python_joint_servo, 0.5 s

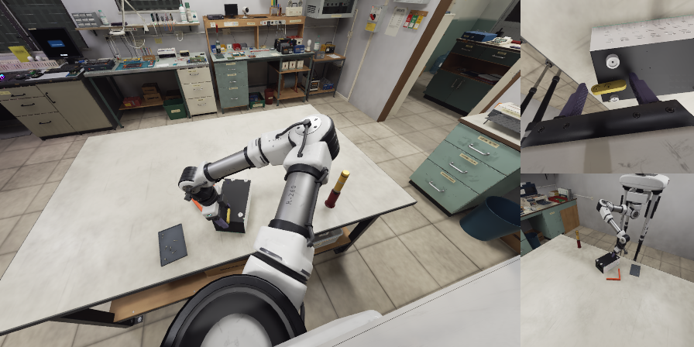R joints 45 106 -114 121 -89 80 -2, 624 0 111, -7 -31 -95, 97 -26 1, 74. Torso joints 688. Base. Head -17 47. Camera 246 -24 720, 66 -20 -73, -29 -96 0
arm.servo_j([0.787, 1.843, -1.986, 2.117, -1.559, 1.400, -0.037])
arm.gripper.move(0.074)
torso.move(0.688)
base.move(0.000, 0.000, 0.000)
head.move(-0.298, 0.813)

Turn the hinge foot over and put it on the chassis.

arm.servo_j([0.787, 1.843, -1.985, 2.114, -1.554, 1.401, -0.043])
arm.gripper.move(0.067)
head.move(-0.296, 0.813)
